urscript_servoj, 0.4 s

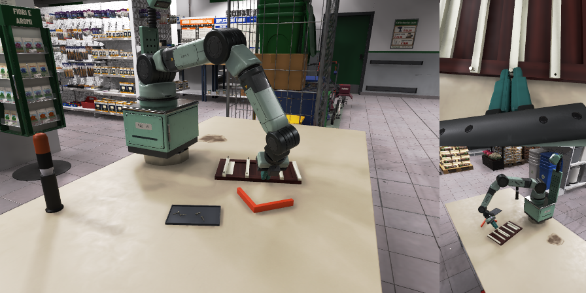R joints 19 71 5 77 22 64 28, 465 -66 33, -33 53 -78, 86 51 -2, 6. Camera 700 -980 450, -39 86 -32, 91 41 0
servoj([0.3351, 1.2464, 0.0916, 1.3417, 0.3795, 1.1197, 0.4875])
rq_move(239)

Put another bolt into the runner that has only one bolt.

servoj([0.3350, 1.2524, 0.0914, 1.3381, 0.3795, 1.1172, 0.4863])
rq_move(255)
